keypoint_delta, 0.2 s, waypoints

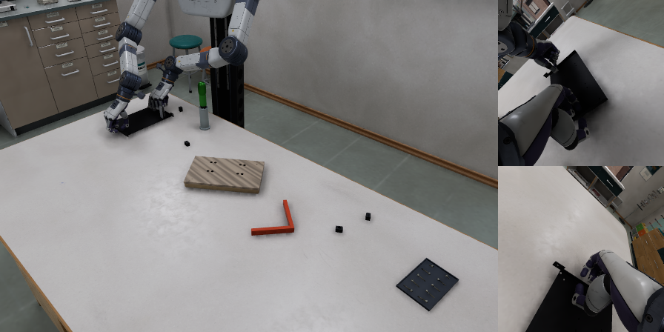R -559 847 1414, 0 100 0, -68 0 -73, 7, tips 18 31 106, 18 63 108, 7 44 74, -10 41 66, -21 39 59. L -423 848 1614, 0 100 0, 68 0 73, 7, tips 18 -31 106, 18 -62 108, 7 -44 74, -10 -40 66, -21 -39 59. Base. Camera 856, 0 59 81, 100 0 0

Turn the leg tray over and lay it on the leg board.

R500506499503500505497500499t500500500i500500500m500500500r500500500l500500500 L501506500495500497501500503t500500500i500500500m500500500r500500500l500500500 B500500500
